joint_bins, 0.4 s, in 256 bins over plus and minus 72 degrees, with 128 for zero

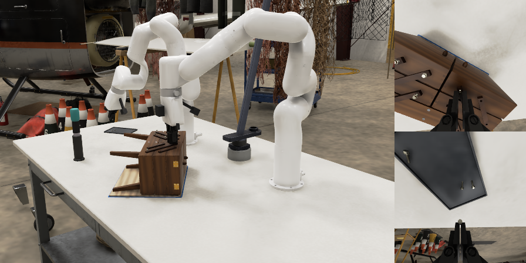R joints -14 10 -47 148 32 1 -7, 233 -761 83, 11 -41 -91, 99 12 7, 2. L joints 66 -9 -27 133 -5 55 34, 382 75 184, 0 0 -100, 16 99 0, 6. Camera 1191 1366 635, -56 -78 -27, -81 58 -2

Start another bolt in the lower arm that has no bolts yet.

128 128 128 128 128 128 128 0 142 128 117 127 126 129 46 0
